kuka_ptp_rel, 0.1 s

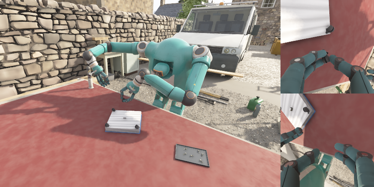R joints 59 87 -45 98 123 -83 112, 415 -317 922, -20 50 -84, -5 -86 -50, 33, tips 0 -26 146, 12 24 147, -12 24 147. L joints 66 21 -52 110 -137 78 18, 425 -128 860, 27 -53 -81, 34 -73 59, 8, tips 0 13 145, 12 -10 146, -12 -14 146. Torso joints 446. Base. Camera 1048 486 1312, -72 -55 -43, -61 79 2

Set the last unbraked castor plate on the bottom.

R: PTP_REL {A1 -0.78, A2 2.55, A3 0.59, A4 -0.25, A5 -0.26, A6 -1.09, A7 -2.83}
R: GRIP(37.3)
R: SET_index({index_x 0.0, index_y 1.5, index_z 0.0})
R: SET_middle({middle_x 0.0, middle_y 1.5, middle_z 0.0})
L: PTP_REL {A1 -0.69, A2 -0.54, A3 1.42, A4 0.21, A5 -0.07, A6 2.86, A7 5.39}
L: GRIP(0.0)
